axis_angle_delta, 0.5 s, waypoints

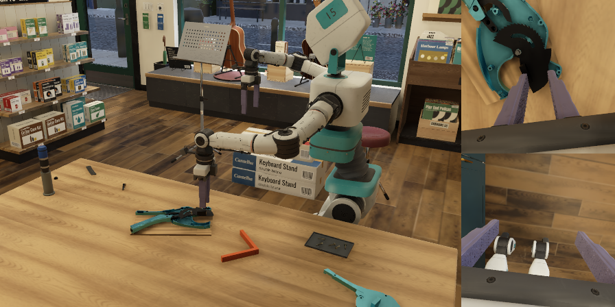R 486 -64 262, 0 0 -100, -1 -100 0, 128. L 392 563 63, 2 0 -100, 22 -98 0, 33. Base. Camera -351 1870 868, 41 -83 -37, -90 -44 1

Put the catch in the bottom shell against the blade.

right rotation: -0.10 -0.60 -0.80 0.2
left position: -0.6 -5.5 -0.5; rotation: 0.00 0.04 -1.00 38.4; gripper: 4.5
base: 0.1 0.0 0.0
